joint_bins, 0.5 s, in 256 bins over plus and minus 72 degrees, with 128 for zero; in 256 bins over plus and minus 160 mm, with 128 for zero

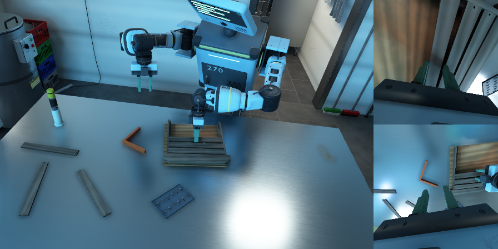R joints 126 45 -72 92 93 -103 18, 562 -258 268, 12 7 -99, -50 86 1, 36. L joints 114 9 -95 88 71 -87 13, 530 -2 47, 20 9 -98, 90 38 22, 36. Torso joints 357. Base. Camera 1514 260 937, -74 -24 -63, -36 93 7

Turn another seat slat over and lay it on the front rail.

128 128 128 128 128 128 128 84 129 128 129 127 129 128 127 84 128 128 128 128
